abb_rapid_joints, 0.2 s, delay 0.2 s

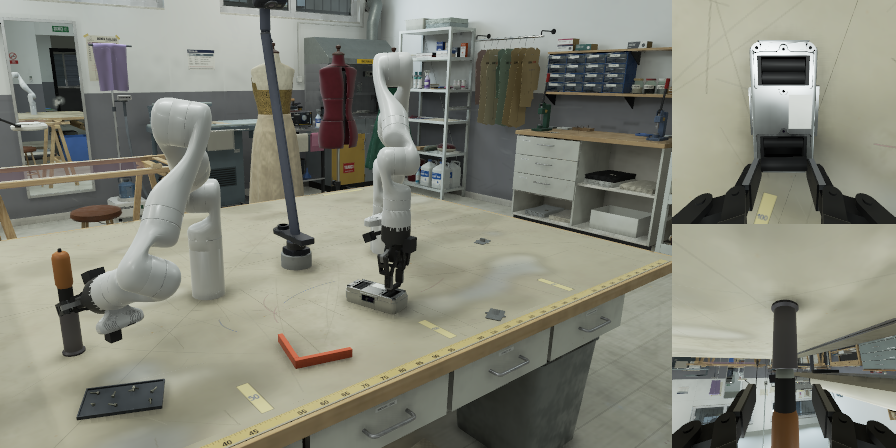R joints -25 58 11 84 35 89 33, 259 -690 135, -88 -23 -42, 26 -97 0, 59. L joints 41 38 4 97 -4 46 -52, 440 32 87, 0 0 -100, -29 96 0, 47. Camera 1424 -866 599, -78 56 -27, 58 81 0
T_ROB_R: MoveAbsJ [-25.4,57.7,11.2,84.1,35.1,89.1,32.8], vmax, fine, tool0;
T_ROB_R: g_MoveTo 58.5;
T_ROB_L: MoveAbsJ [40.5,38.1,4.1,96.7,-3.6,45.6,-51.9], vmax, fine, tool0;
T_ROB_L: g_MoveTo 47.4;

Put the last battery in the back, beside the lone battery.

T_ROB_L: MoveAbsJ [38.0,37.1,2.2,100.8,-5.5,39.3,-49.4], vmax, fine, tool0;
T_ROB_L: g_MoveTo 38.5;
